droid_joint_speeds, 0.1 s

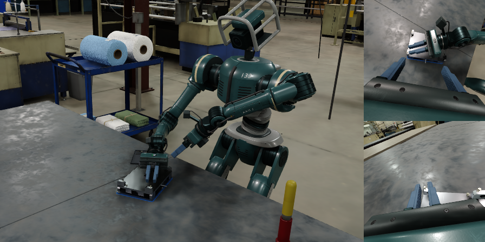R joints 32 19 -45 85 -142 25 -3, 605 -8 85, 71 62 -34, 65 -76 -2, 17. L joints -65 144 51 100 132 -26 -35, 518 60 208, 24 -63 -74, -94 -35 0, 90. Torso joints 374. Base. Camera 1496 991 816, -68 -65 -34, -70 72 3

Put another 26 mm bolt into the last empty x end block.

[0.07, 0.29, 0.01, 0.56, -0.18, 0.67, 0.02, 0.85, 0.00, 0.00, 0.00, 0.00, 0.00, 0.00, 0.00, 0.18, 0.000, 0.000, 0.000, 0.00]
